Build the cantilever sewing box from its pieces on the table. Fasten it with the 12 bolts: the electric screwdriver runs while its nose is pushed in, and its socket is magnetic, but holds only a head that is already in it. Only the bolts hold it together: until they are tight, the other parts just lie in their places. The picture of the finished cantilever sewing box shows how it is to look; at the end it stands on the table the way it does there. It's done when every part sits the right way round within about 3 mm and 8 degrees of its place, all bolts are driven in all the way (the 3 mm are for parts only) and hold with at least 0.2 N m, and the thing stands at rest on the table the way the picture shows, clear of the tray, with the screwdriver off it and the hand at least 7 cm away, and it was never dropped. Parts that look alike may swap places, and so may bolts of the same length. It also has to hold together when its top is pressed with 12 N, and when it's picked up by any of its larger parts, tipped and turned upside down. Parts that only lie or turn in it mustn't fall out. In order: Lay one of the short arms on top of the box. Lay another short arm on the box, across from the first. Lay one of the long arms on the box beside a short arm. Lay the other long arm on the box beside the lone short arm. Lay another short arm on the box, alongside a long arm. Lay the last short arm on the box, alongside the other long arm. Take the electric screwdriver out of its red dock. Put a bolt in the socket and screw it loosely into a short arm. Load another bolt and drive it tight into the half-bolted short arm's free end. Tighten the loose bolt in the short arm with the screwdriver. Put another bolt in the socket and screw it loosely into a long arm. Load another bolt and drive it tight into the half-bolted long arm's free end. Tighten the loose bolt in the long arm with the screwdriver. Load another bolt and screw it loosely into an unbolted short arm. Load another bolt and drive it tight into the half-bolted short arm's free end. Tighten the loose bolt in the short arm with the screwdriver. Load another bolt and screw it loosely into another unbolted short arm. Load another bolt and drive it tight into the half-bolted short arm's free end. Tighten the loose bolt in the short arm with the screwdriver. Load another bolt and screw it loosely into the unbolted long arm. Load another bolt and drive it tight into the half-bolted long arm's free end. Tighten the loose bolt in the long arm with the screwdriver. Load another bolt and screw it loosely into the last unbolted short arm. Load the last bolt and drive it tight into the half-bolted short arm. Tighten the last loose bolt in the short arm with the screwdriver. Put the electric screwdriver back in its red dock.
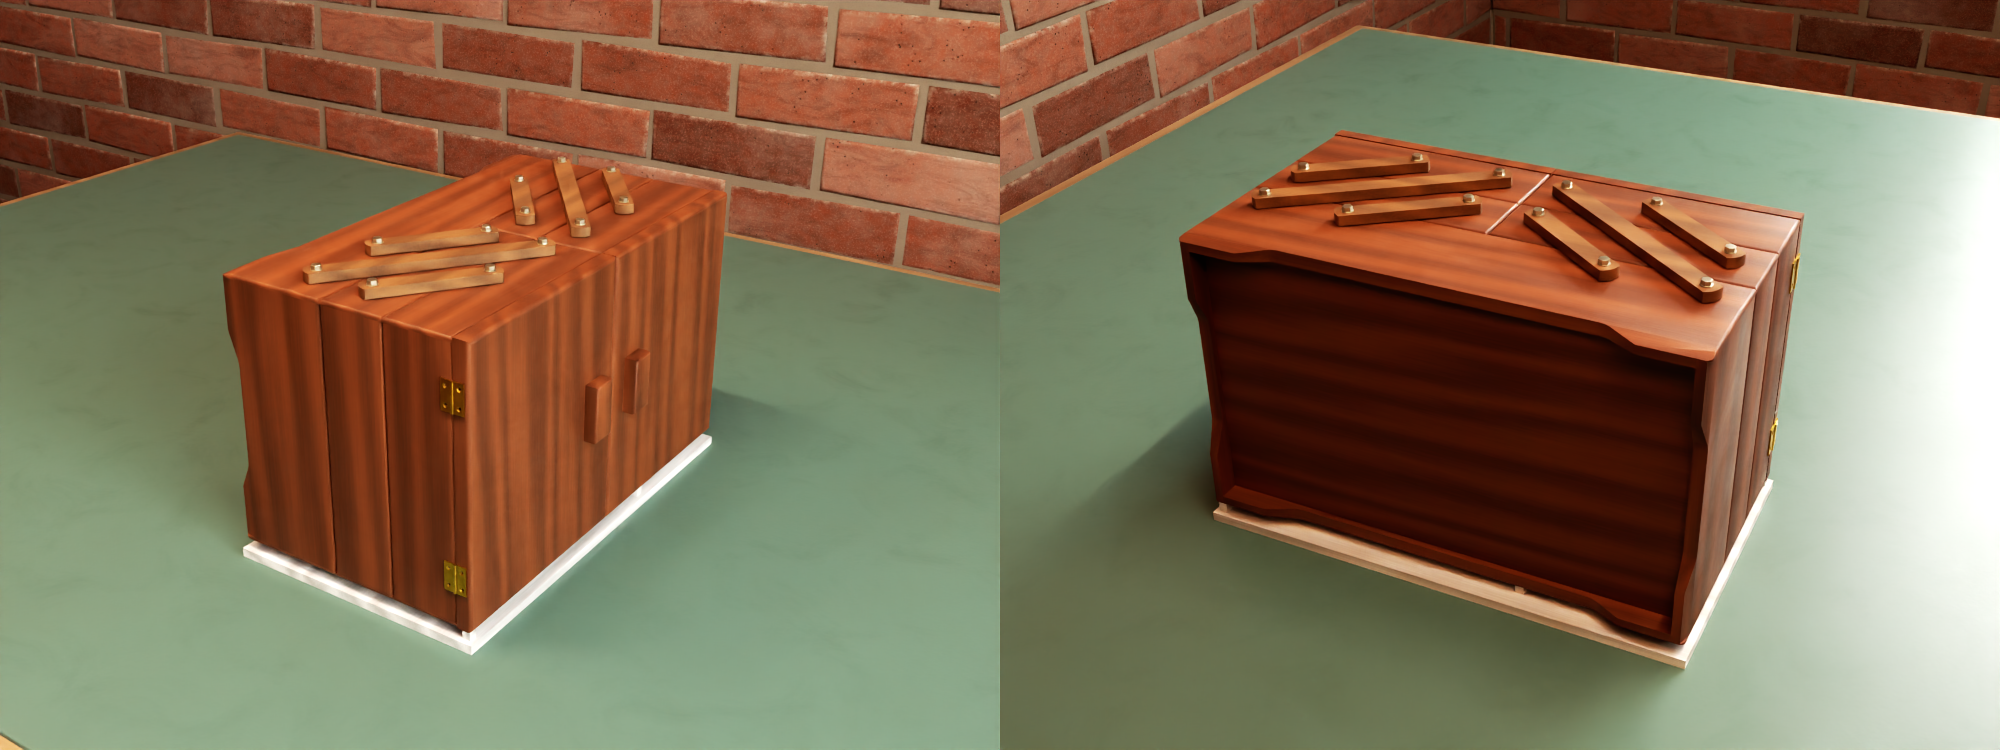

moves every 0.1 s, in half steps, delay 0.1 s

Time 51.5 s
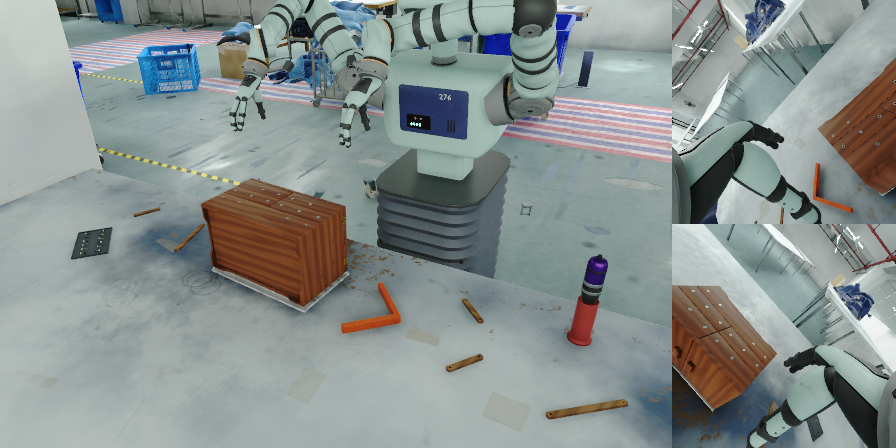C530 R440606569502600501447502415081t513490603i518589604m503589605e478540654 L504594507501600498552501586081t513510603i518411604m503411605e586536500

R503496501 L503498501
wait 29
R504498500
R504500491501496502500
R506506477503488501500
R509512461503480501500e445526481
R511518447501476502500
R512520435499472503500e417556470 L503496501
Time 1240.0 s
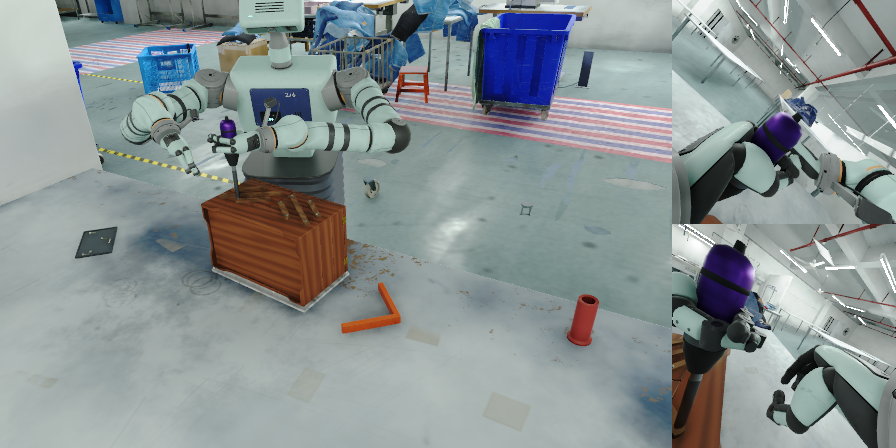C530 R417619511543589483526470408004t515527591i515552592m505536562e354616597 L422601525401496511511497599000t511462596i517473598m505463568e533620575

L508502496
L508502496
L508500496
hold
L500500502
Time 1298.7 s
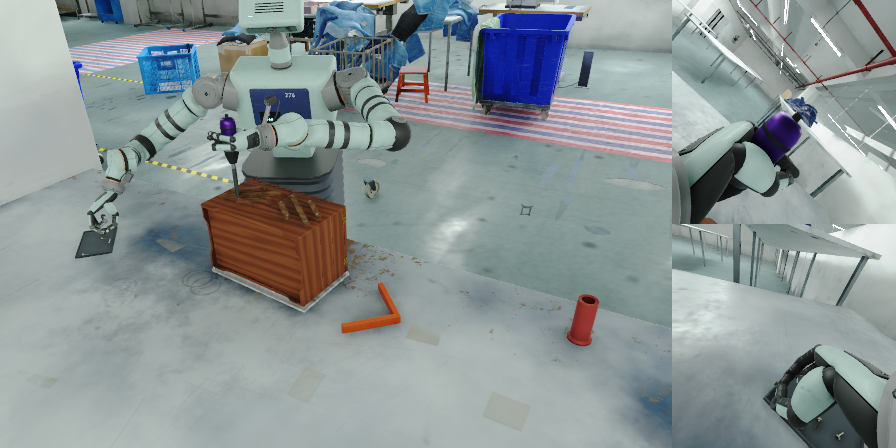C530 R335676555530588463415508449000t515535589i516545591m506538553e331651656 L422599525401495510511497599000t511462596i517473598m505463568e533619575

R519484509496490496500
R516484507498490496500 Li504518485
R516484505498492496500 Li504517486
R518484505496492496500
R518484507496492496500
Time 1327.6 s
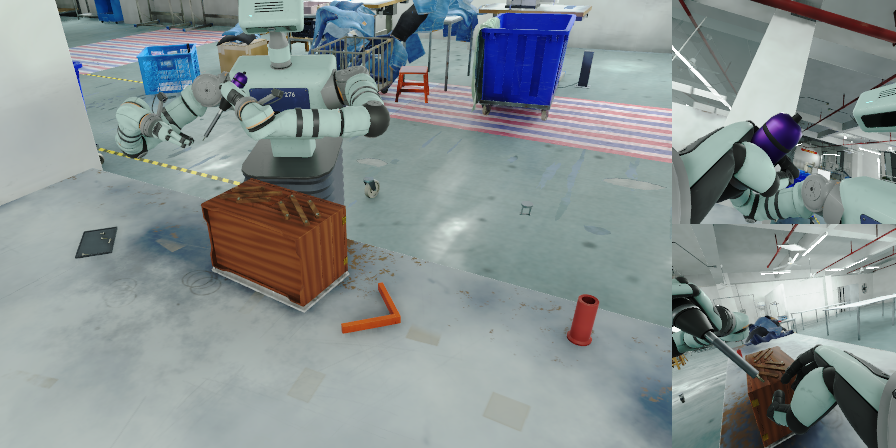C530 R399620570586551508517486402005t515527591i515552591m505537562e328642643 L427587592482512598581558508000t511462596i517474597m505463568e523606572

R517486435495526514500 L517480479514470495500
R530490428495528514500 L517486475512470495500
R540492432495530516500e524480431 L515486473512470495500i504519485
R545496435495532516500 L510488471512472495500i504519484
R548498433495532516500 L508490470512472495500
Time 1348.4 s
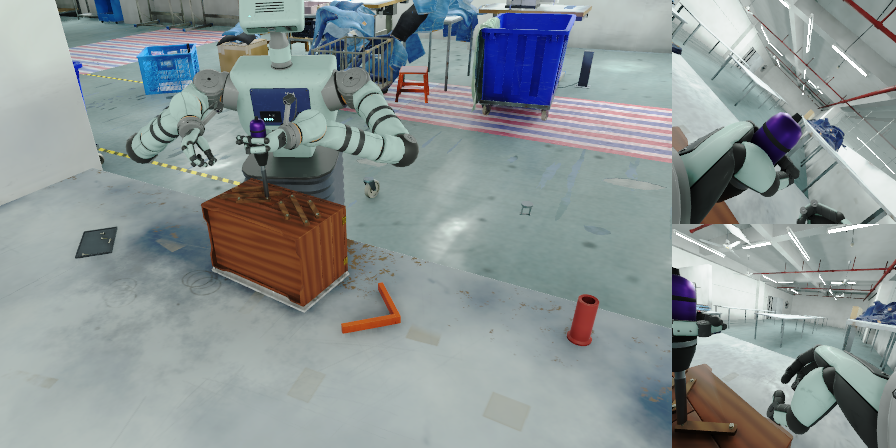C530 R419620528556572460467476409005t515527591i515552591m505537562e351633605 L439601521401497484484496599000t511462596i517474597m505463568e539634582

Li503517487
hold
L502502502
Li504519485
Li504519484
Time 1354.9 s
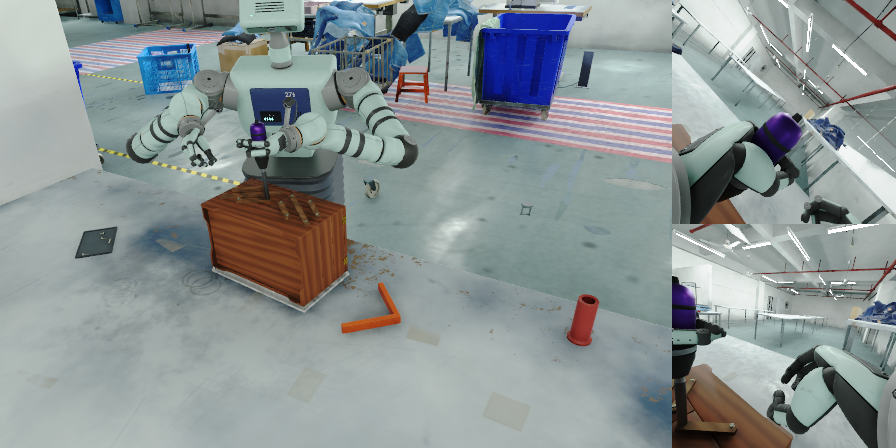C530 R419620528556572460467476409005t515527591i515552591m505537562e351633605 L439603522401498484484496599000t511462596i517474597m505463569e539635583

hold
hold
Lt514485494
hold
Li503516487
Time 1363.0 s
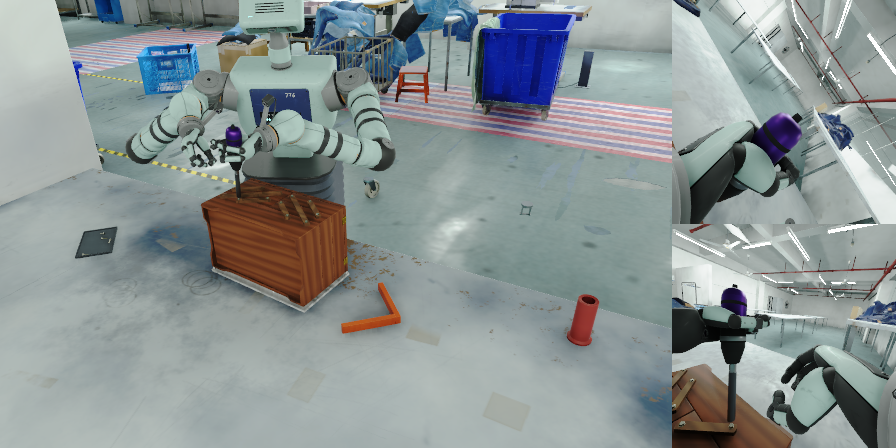C530 R419620528556572460467476409005t515527591i515552591m505537562e351633605 L427601512402489482486472595000t511463596i517474597m505463568e523634577

L500502502
L500502502
L500500504t514485494
L500498504
L498498506
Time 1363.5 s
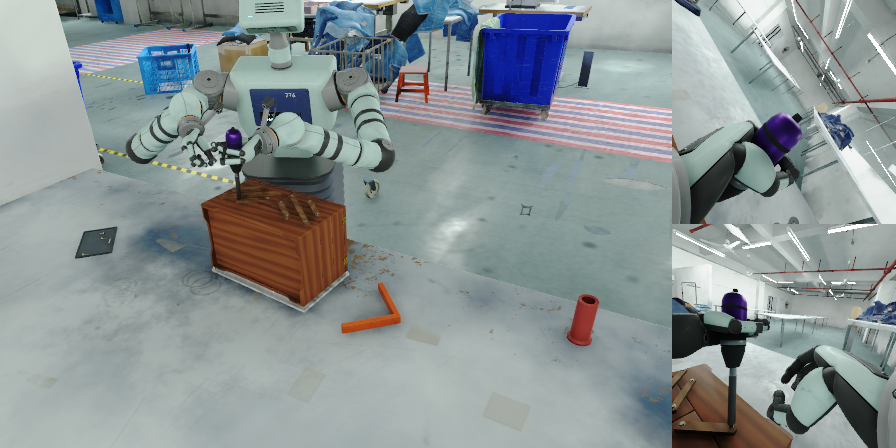C530 R419620528556572460467476409005t515527591i515552591m505537562e351633605 L427602512402489482486472595000t511462596i517474597m505463568e523634577

L496496508
L497496510
L497494510t514485493
L499494510
hold
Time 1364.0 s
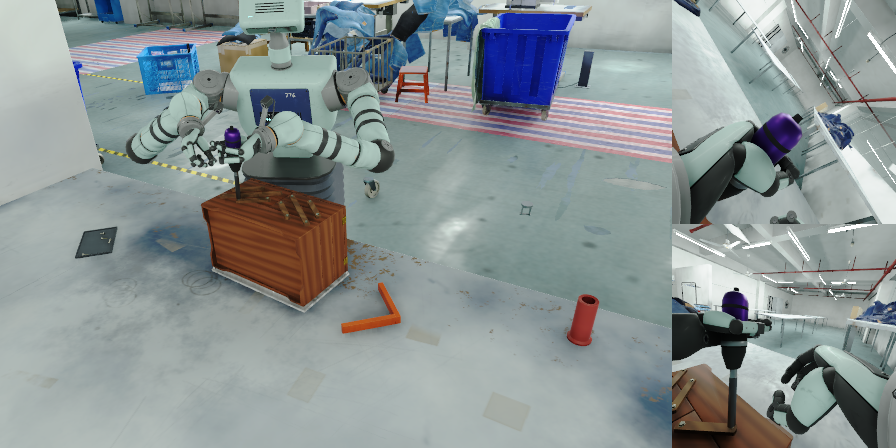C530 R419620528556572460467476409005t515527591i515552591m505537562e351633605 L426602513402490482485472595000t511462596i517474597m505463568e522635577

R500496504 L495494514492500496500
L489492527479500491500
L486494537473500487500
L484496539469500488500
L490496529477500491500
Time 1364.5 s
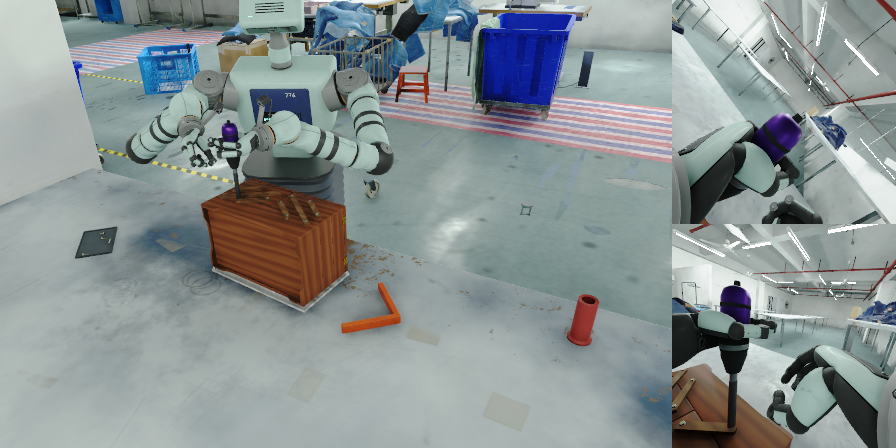C530 R419620528556572460467476409005t515527591i515552591m505537562e351633605 L423601520401495484484493598000t511462596i517474597m505463568e521638579

hold
L502498504498500500500
hold
hold
hold
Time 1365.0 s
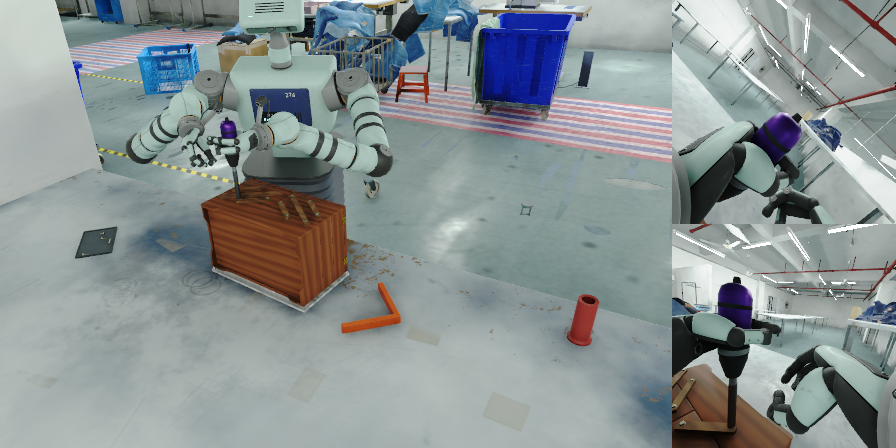C530 R419620528556572460467476409005t515527591i515552591m505537562e351633605 L423601522401496484484497599000t511462596i517474597m505463568e521639579

hold
hold
hold
Li503516488
hold
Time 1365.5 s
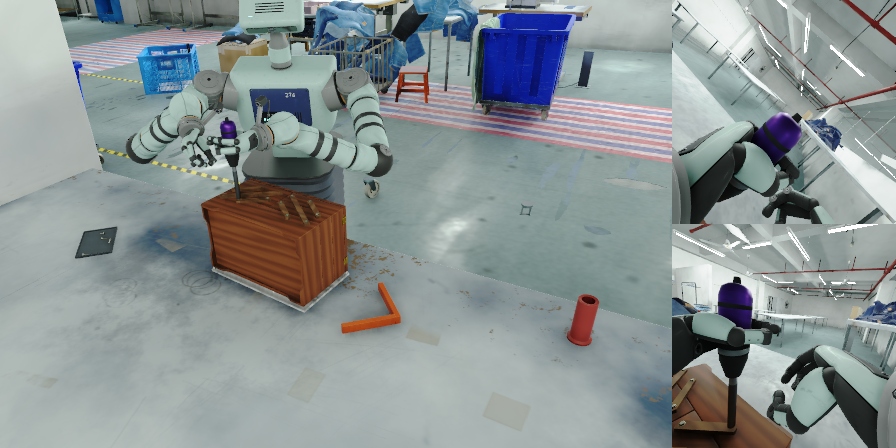C530 R419620528556572460467476409005t515527591i515552591m505537562e351633605 L423601522401496484484497599000t511462596i517474597m505463568e521639579

hold
Lt514485494i504518485
hold
hold
Li503517486
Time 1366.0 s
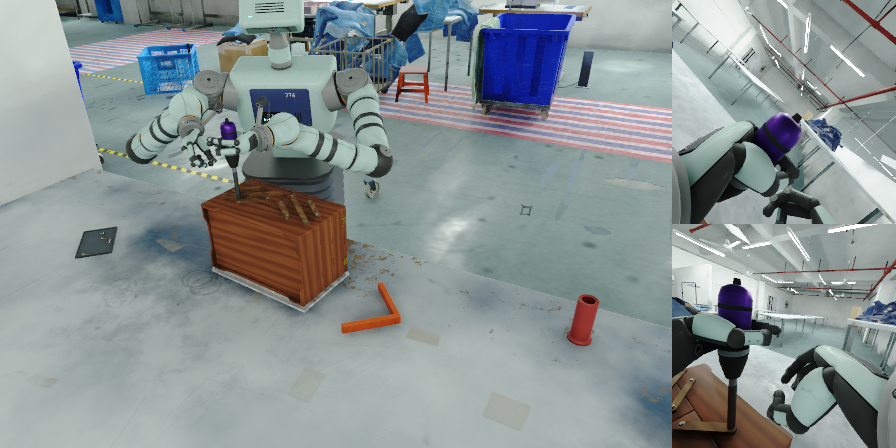C530 R419620528556572460467476409005t515527591i515552591m505537562e351633605 L423601521401495484484497599000t511462597i517474597m505463568e521639579

Lt514485493i503517487
L500494504
hold
Li504519485
hold
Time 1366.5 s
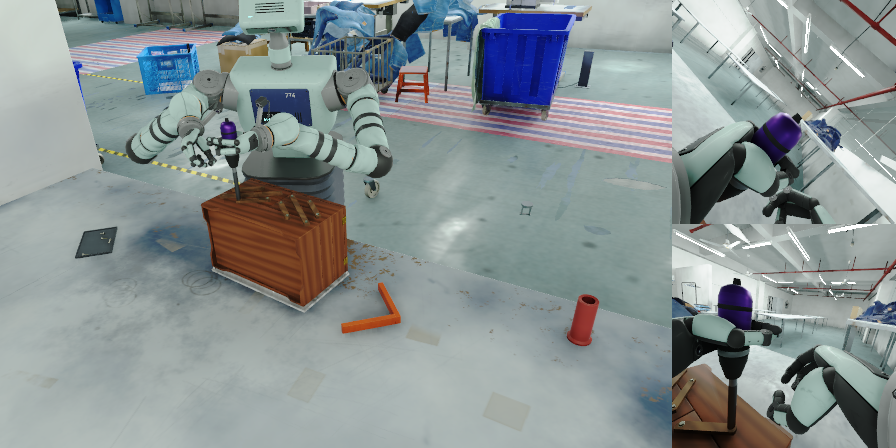C530 R419620528556572460467476409005t515527591i515552591m505537562e351633605 L423601522401495484484497599000t511462596i517473598m505463568e521639579

Ri499499500
R496490504
R486480509502500502500i500499500 L500498502
R467474518504500504500 L500502502
R445472527504500504500 L502504504
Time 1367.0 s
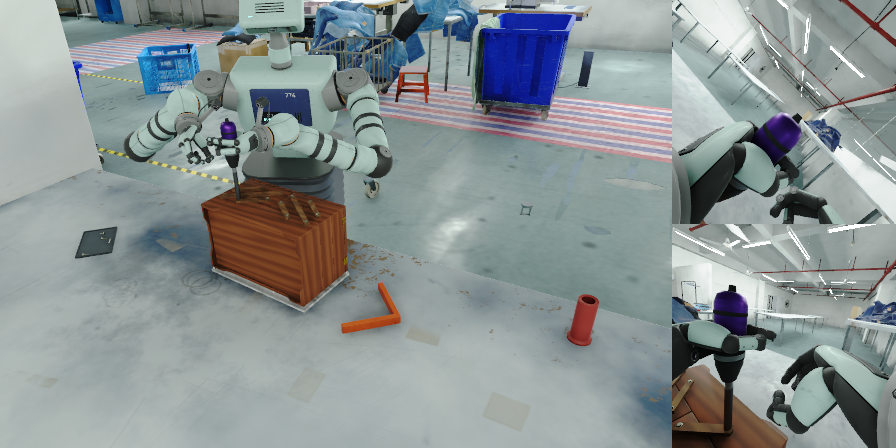C530 R415617530555574461467476408005t514527591i515551592m505537562e348630606 L423601522401495484484497599000t511462596i517473598m505463568e521640579

R428482536506500504500
R416498543508500506500 L500506500
R410510545508498506500e442498567
R408518545508498506500 L502504500
R408526543508500508500 L502504500
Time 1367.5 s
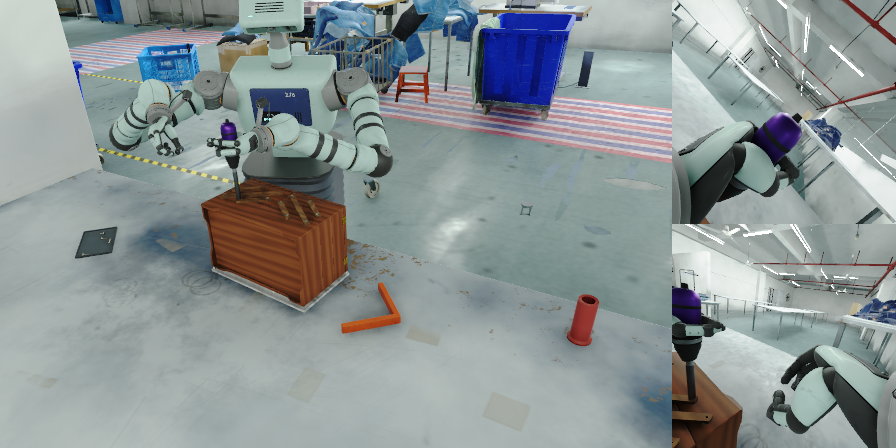C530 R392618541552578466469481407005t514527591i515551592m505537562e332628622 L423602522401496484484497599000t511462596i517473597m505463568e522639579

R408532543508500508500 Lt514485494
R408534543508500506500e462504584 Li504517486
R412534543508500506500 L502504500
R418536540508498508500
R422538538508498508500e488508567
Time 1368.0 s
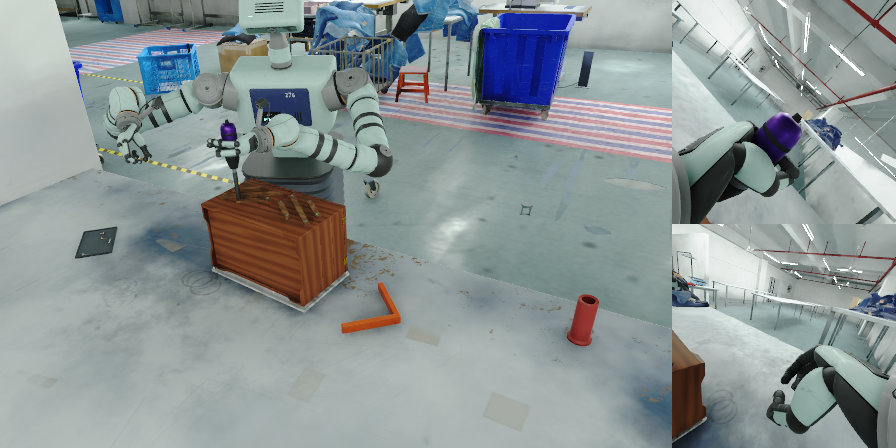C530 R367628553548583472471485406005t514527591i515551592m505537562e322628646 L423602522401496484484497599000t511463596i517474597m505463568e521640579

R422542538508500506500 Li503517487
R422546538508500506500
R420552538508500508500e501522554
R422554536508500508500 Li504519485
R424558536510500507500 L504504500
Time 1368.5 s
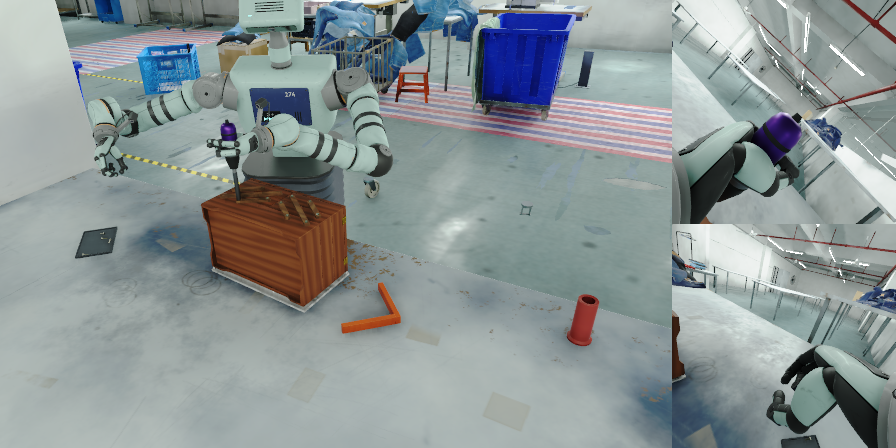C530 R345641563544587478472490405005t514527591i515551592m505537562e321633663 L423603522401496484484497599000t511462596i517473598m505463568e521639579

R426560536508500506500e510528538 Li504519484
R428564536508500506500
R432566534508500508500
R438570529508500508500 L502504500i504518485
R445574527508500508500e517532511 Li504517486
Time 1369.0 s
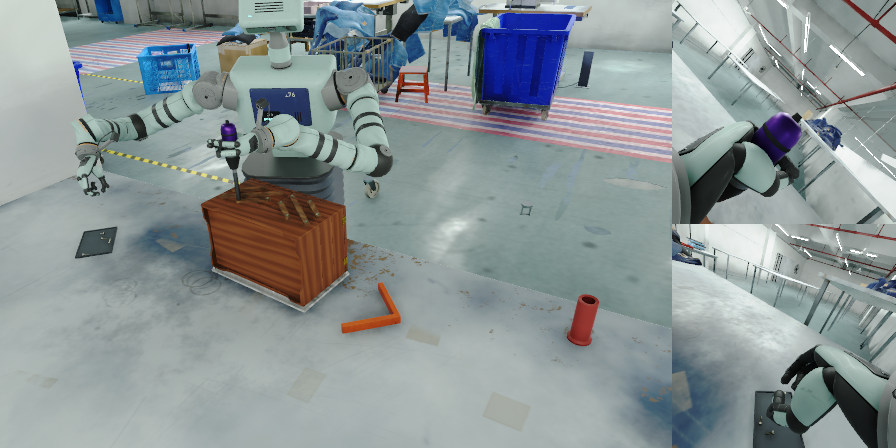C530 R325660573539591485473496404005t514527591i515551592m505537562e324640672 L423603522401496484484497599000t511462597i517474597m505463568e522640580

R453578525508500508500
R459582520508500508500
R471578516506500506500 L502504502
R483566511504500504500 Li503517487
R492548506504502504500
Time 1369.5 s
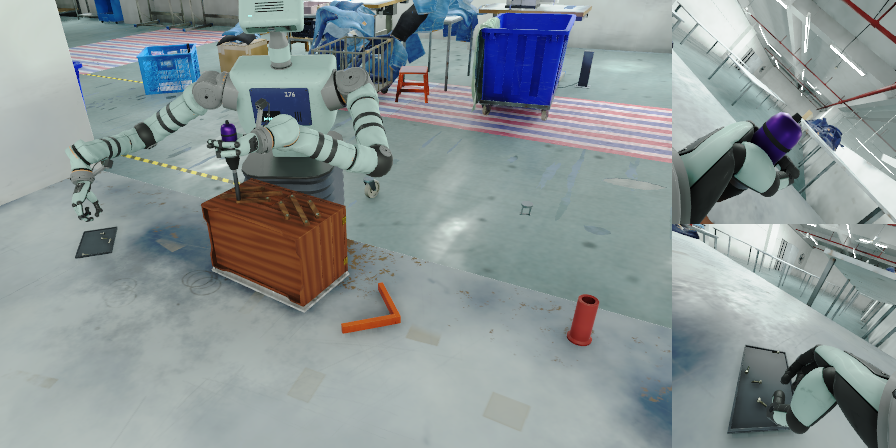C530 R315682578535593491473501404005t514527591i515551592m505537562e329649673 L423603522401496484484497599000t511462597i517474597m505463569e522640580

R498528502
R502512502 L502504500i504518485
hold
hold
R502496500
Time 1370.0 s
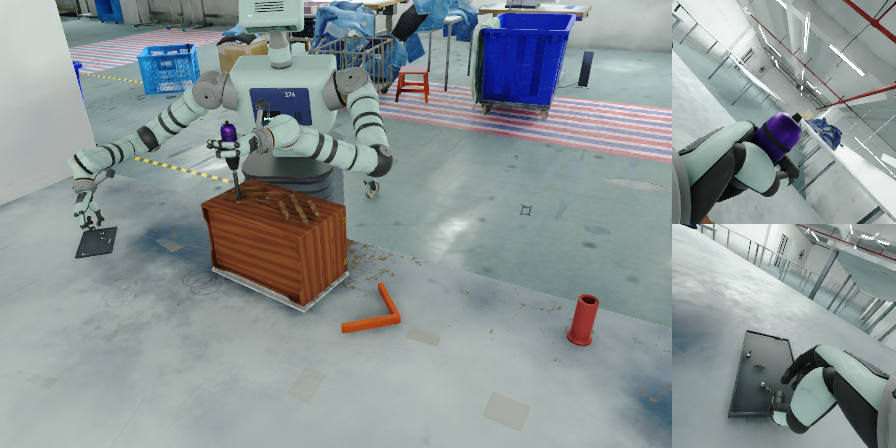C530 R314686578534594492472502404005t514527591i515551592m505537562e330650673 L423603522401496484484497599000t511462597i517474597m505463569e521640580

Li503517487
Lt514485493
hold
Li504519485
Li504519484
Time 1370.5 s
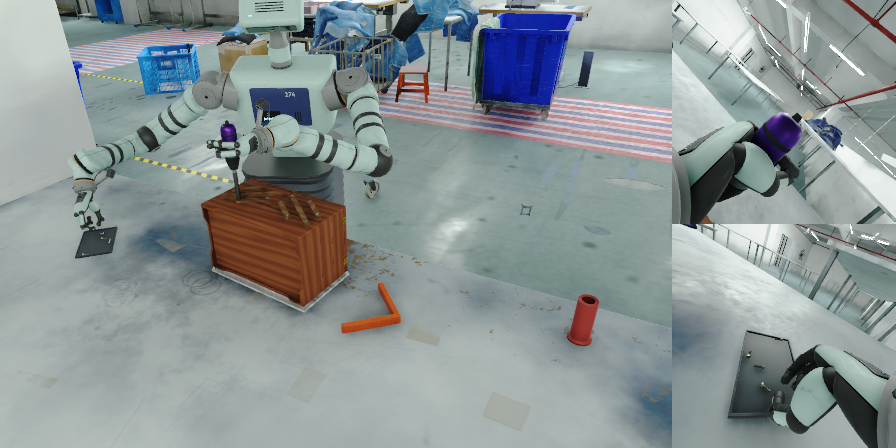C530 R314686578534594492472502404005t514527591i515551592m505537562e330650673 L423603522401497484484497599000t511462596i517473598m505463569e521640580

hold
hold
L502502502i504518486
L502498500
L502494500
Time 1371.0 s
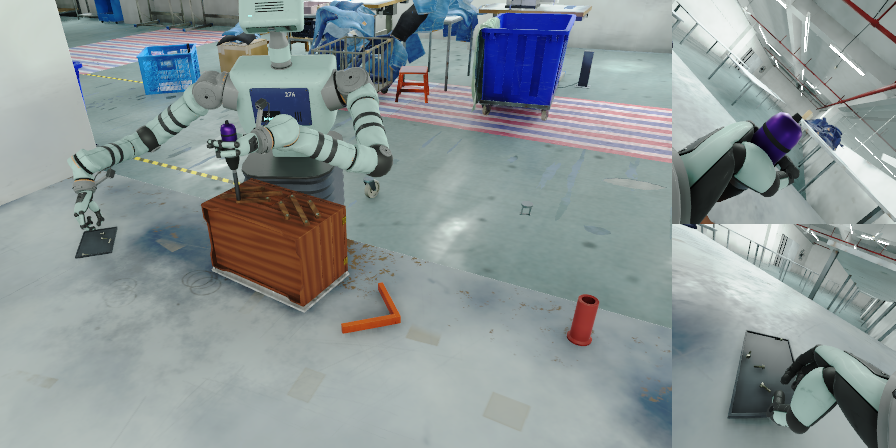C530 R314686578534594492472502404005t514527591i515551592m505537562e330650673 L422603522401496484484497599000t511462596i517473598m505463568e521640579

L502488500i504519484
L502484500t514486494
L502478502
L502476506t514485494i504517486
L504480506e504484494
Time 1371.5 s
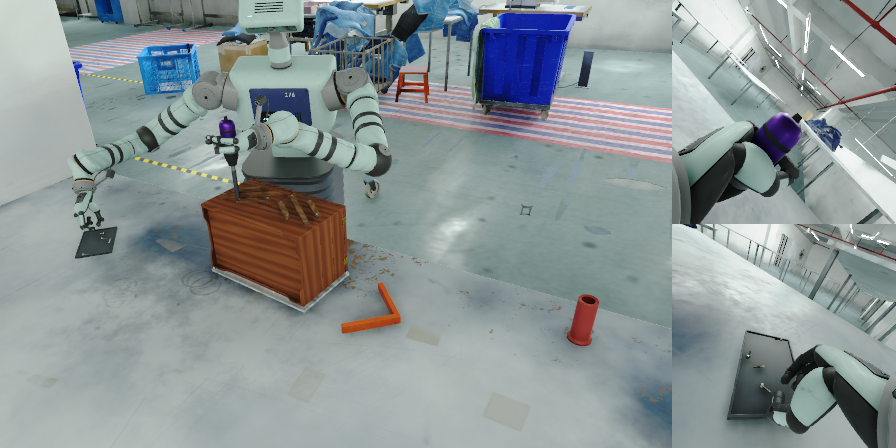C530 R314686578534594492472502404005t514527591i515551592m505537562e330650673 L422599521401495484484497599000t511462596i517474597m505463569e521638579

L504488502
L502494502
Li503517487
hold
hold
Li504519485
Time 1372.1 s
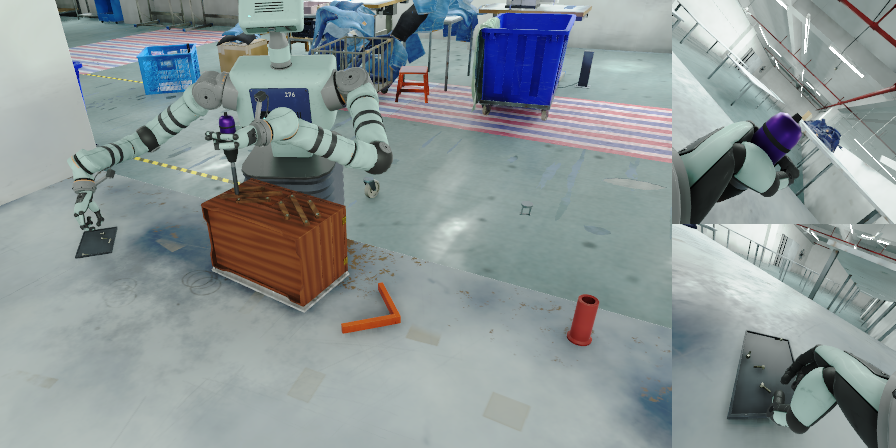C530 R314686578534594492472502404005t514527591i515551592m505537562e330650673 L422598521401495484484497599000t511462597i517474597m505463569e521637578

Li504519484
hold
hold
L502496502i504518485
Li504517486
hold
hold
hold
Li503517487
hold
hold
Li504519485
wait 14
Li504518486
hold
hold
Li504519484
hold
Li504519485
Li504518486
hold
Li504519484
hold
hold
Li504518486
hold
hold
Li504519484
hold
hold
Li504518486
hold
hold
Li504519484
hold
Li504519485
hold
hold
Li504519484
hold
hold
Li504518485
Li504517486
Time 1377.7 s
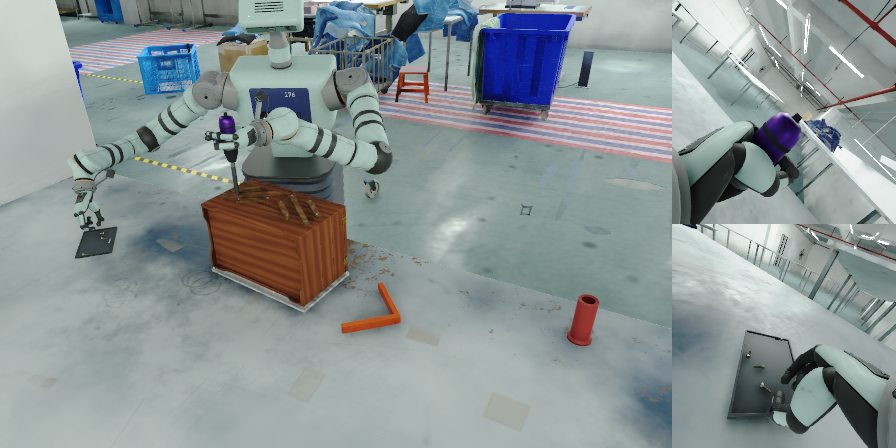C530 R314686578534594492472502404005t514527591i515551592m505537562e330650673 L422598521401495484484497599000t511462597i517474597m505463569e521637578

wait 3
R504498500
R512502497500502502500e508512494 Li503517487
R520506495500506502500
R520512495500506500500
R516514497500504500500 Li504519485
R508510500
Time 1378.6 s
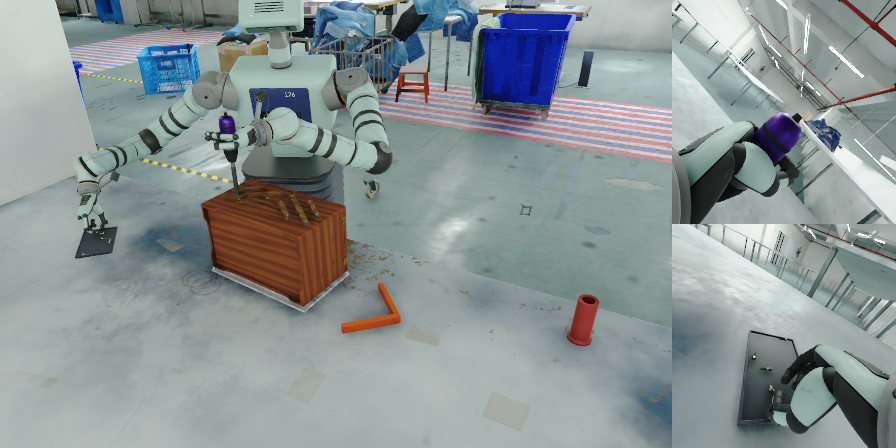C530 R318689576533594491469502405005t514527591i515551592m505537562e332653673 L422598521401495484484497599000t511462596i517473598m505463569e521637578

R502508502
R502508502
R502506502
R502506502
R502506502
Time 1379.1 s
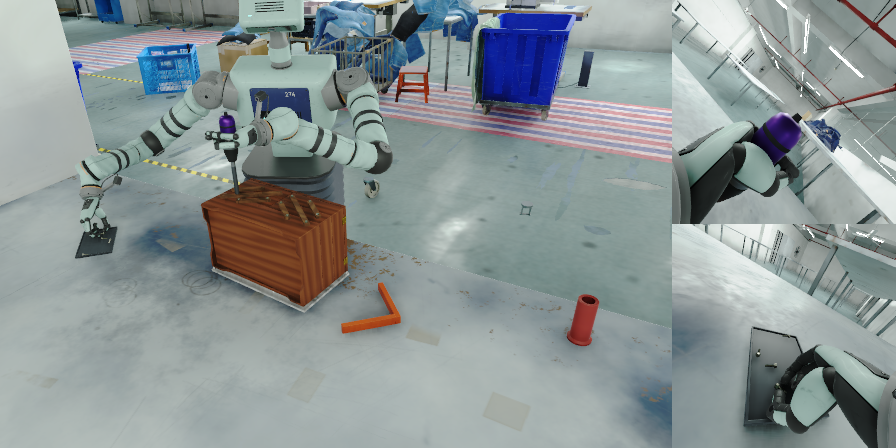C530 R318691576533594491469502405004t515527590i515551591m505537562e333654672 L423598522401495484484497599000t511462597i517473598m505463568e521637578

Rt500502499i500497499m500500499
Rt500506498i501494498m500500497
Rt500509496i501492496
Rt500508497i501493497m500500497
Rm500500497
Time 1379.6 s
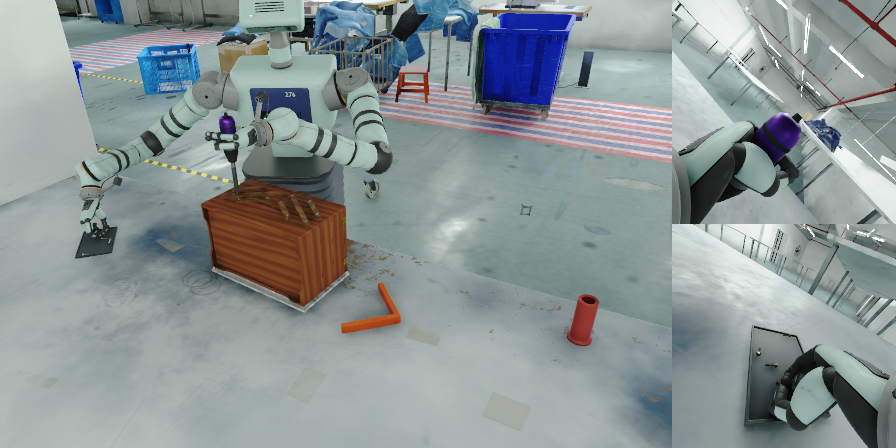C530 R318692576533594491469502405000t516533587i516545588m505537559e333654672 L422598521401495484484497599000t511462597i517473598m505463569e521637578

Ri501496499
Rt500504499i501495499m500500497
Rt500505499
Ri500494498m501500498
Rm501500498 Li504518486
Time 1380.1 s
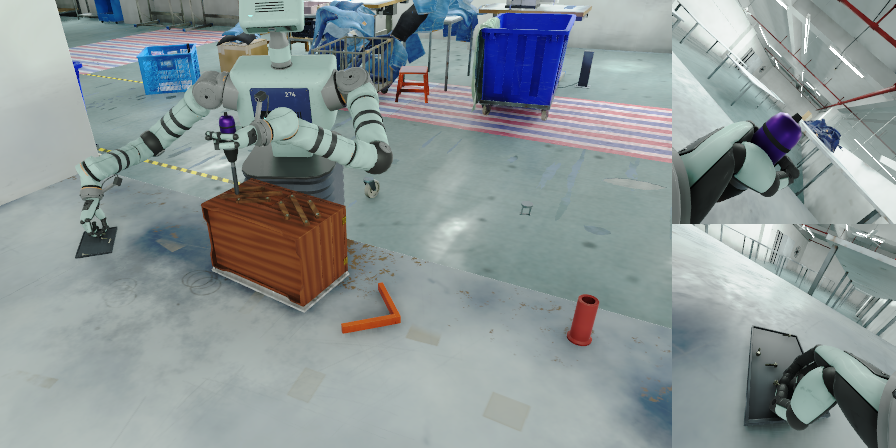C530 R318692576533594491469502405000t515534588i516545590m505537555e333654673 L423598521401495484484497599000t511462597i517474597m505463569e521637578

Rm500500498
hold
Rm500501498 Li504519484
hold
Li504519485
hold
R502500504t501508496i502493496
R502496504i502492496 Li504519484
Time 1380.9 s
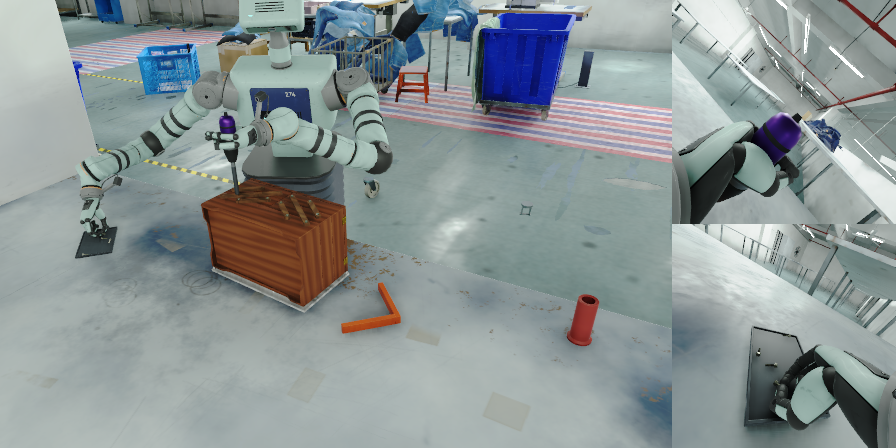C530 R318692576533594491469502405000t515534588i516545590m506538552e333654673 L423598521401495484484497599000t511462596i517473598m505463568e521637578

R502492502t501509496i501491495
R502488502
R502484502t502510495i502490494 Li504518485
R502484502 Li504517486
R502488502
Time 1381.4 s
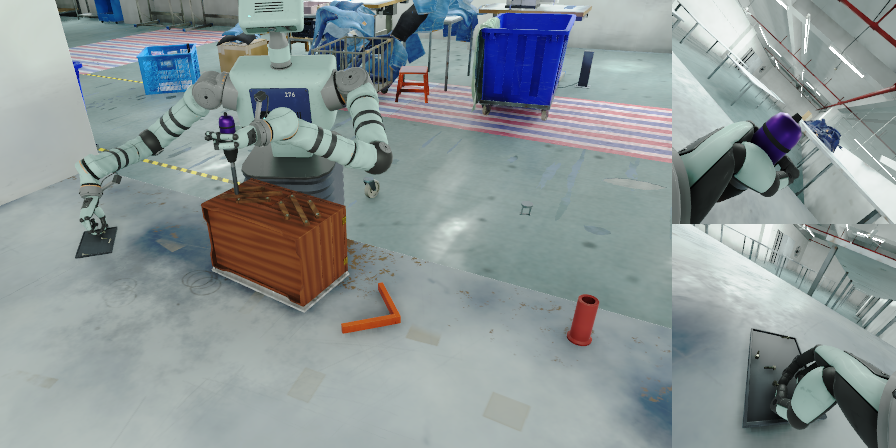C530 R318689576533594491469502405000t515534589i516545591m506538552e332653673 L422598521401495484484497599000t511462597i517474597m505463569e521637578

hold
hold
hold
Li503517487
hold
hold
Li504519485
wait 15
Li504518486
hold
hold
Li504519484
hold
Li504519485
Rt503510494
hold
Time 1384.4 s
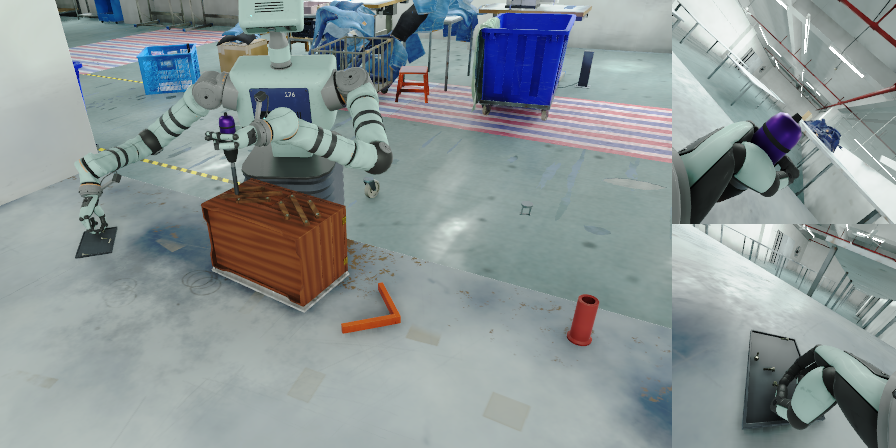C530 R318689576533594491469502405000t515534589i516545591m506538552e332653673 L422598521401495484484497599000t511462597i517473598m505463568e521637578

Li504519484
hold
hold
Li504518485
Li504517486
